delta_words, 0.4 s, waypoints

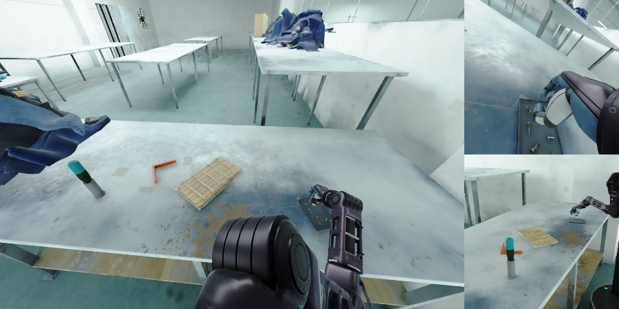R 334 579 410, -15 97 19, 27 -14 95, 6, tips 15 26 91, 15 53 91, 5 36 62, -8 34 55, -18 33 49. Base. Head -70 39. Camera 640, 0 63 78, 100 0 0

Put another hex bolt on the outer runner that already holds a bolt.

R right 17 down 26 near 9 tipnear 2 cw 4 tipleft 2 close 1t500501500m500500500r500500500l500500500 B500500500 E500500
